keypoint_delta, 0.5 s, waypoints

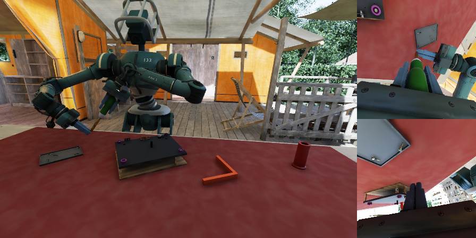R -419 292 714, 68 71 17, -24 0 97, 2. L -330 185 734, -57 81 -13, -79 -59 -19, 34. Base. Camera 370, 1 30 95, 100 -2 0

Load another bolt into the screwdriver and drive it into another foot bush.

R501498500501498505503498496 L503496501526521506472481493 B500500500
